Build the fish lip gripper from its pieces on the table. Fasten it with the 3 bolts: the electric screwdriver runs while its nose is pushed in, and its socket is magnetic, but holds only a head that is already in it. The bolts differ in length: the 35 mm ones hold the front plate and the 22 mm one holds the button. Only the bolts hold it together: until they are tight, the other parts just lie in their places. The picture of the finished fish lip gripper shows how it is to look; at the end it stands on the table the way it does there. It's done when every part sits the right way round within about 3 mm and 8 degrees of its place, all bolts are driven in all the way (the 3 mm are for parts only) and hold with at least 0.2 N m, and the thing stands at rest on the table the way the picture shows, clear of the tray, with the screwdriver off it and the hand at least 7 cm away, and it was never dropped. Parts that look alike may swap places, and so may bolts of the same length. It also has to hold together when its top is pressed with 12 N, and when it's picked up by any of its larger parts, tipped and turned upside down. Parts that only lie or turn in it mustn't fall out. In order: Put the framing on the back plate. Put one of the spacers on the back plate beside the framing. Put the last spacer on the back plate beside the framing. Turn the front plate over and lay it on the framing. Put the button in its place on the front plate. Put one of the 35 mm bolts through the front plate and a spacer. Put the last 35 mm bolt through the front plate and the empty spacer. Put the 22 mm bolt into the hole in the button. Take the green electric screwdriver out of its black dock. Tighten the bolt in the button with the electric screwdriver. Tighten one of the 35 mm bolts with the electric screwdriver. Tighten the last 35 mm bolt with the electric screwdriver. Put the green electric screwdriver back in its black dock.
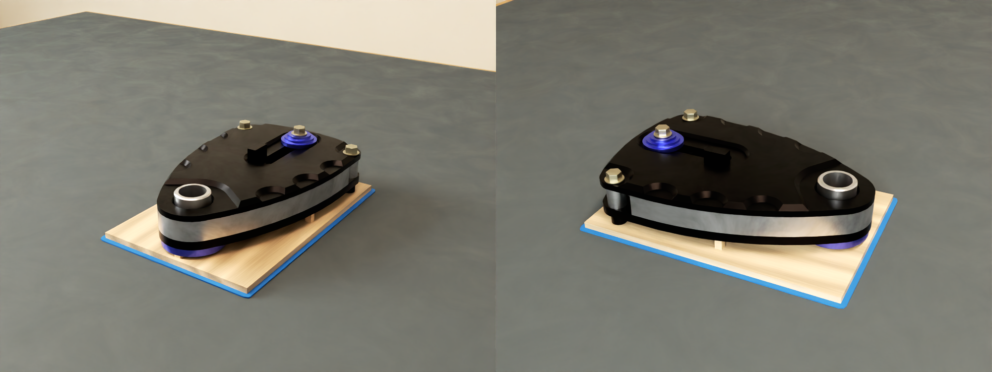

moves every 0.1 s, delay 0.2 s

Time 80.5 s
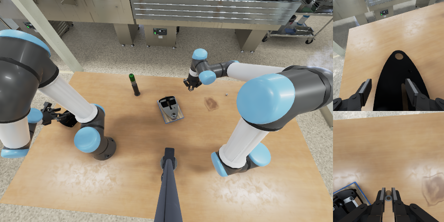C561 R543688399500600500599500486012 L322696356521570568591512460068

R457500493
R464504494
R474511496
R484518498
R492520499
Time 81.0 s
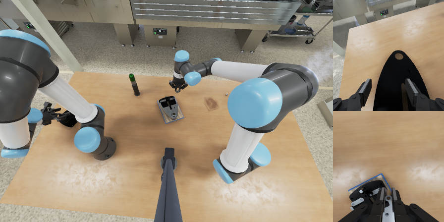C561 R519688395500600500599500486012 L322696356521570568591512460068

R497516500
R500509501
hold
hold
hold
